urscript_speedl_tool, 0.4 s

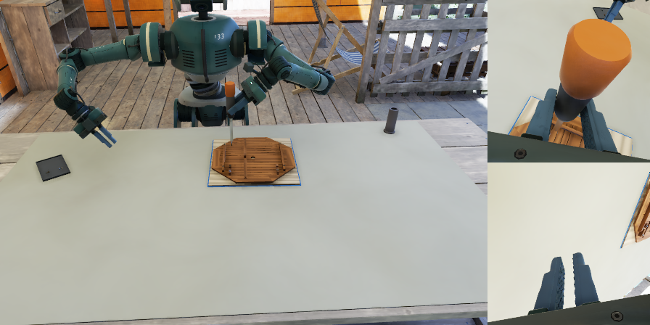R -492 685 1173, 64 76 -14, 75 -56 37, 12. L -51 544 1147, -78 60 -17, -22 0 98, 29. Base. Camera 793, -1 55 83, 100 1 0

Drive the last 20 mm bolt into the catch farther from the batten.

speedl(in_tool([0.031, -0.155, -0.085, 0.59, 0.11, 0.96]), a=5) # right
rq_move(227) # right
speedl(in_tool([-0.133, -0.077, -0.132, 0.00, 0.00, 0.00]), a=5) # left
rq_move(255) # left
set_base([0.000, 0.000, 0.000])
